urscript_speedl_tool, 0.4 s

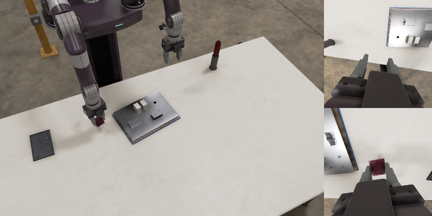R -292 1125 787, -1 100 0, -78 0 -63, 40. L 65 946 1030, 0 100 0, -91 0 -41, 56. Base. Camera 1193, 1 79 61, 100 -2 0

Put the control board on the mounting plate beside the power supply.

speedl(in_tool([0.019, -0.146, -0.016, 0.01, -0.03, 1.64]), a=5) # right
rq_move(175) # right
speedl(in_tool([0.000, 0.000, 0.000, 0.00, 0.00, 0.00]), a=5) # left
rq_move(103) # left
set_base([0.000, 0.000, 0.000])
